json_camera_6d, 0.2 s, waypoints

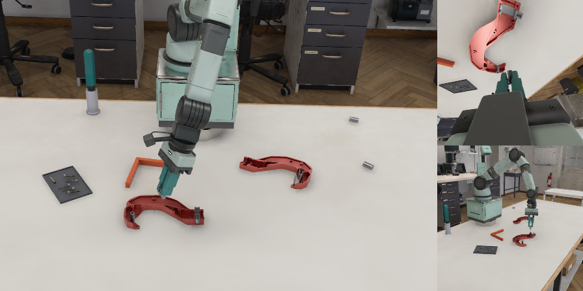R -139 112 1543, -34 86 37, 51 50 -70, 11. Camera 1091, 5 -83 -56
{"arm": {"position": [-0.139, 0.112, 1.543], "rotation": [0.788, 0.047, 0.613, 0.512, 0.503, -0.697], "gripper": 0.011}}

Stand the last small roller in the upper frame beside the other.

{"arm": {"position": [-0.188, 0.112, 1.565], "rotation": [0.433, 0.108, 0.895, 0.829, 0.343, -0.442], "gripper": 0.008}}
